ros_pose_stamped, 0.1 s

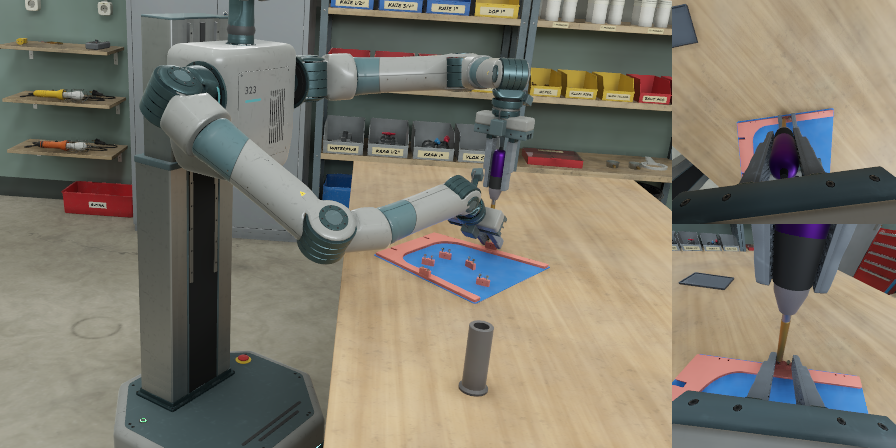R 601 308 28, 5 79 -61, 100 -6 0, 28. L 593 310 172, 0 0 -100, 100 -6 0, 34. Base. Camera 1167 -1331 632, -50 80 -33, 84 54 6
right_pose: {position: {x: 0.6014, y: 0.3078, z: 0.0284}, orientation: {x: -0.655, y: -0.615, z: -0.320, w: 0.300}}
right_gripper: {position: 0.0282}
left_pose: {position: {x: 0.5930, y: 0.3099, z: 0.1721}, orientation: {x: 0.727, y: 0.686, z: -0.001, w: 0.000}}
left_gripper: {position: 0.0339}
base: {forward: 0.0000, left: 0.0000, turn_left: 0.000}

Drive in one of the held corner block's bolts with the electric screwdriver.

right_pose: {position: {x: 0.6016, y: 0.3078, z: 0.0263}, orientation: {x: -0.656, y: -0.615, z: -0.319, w: 0.299}}
right_gripper: {position: 0.0002}
left_pose: {position: {x: 0.5934, y: 0.3101, z: 0.1698}, orientation: {x: 0.727, y: 0.686, z: -0.001, w: 0.000}}
left_gripper: {position: 0.0000}
base: {forward: 0.0001, left: 0.0000, turn_left: 0.000}
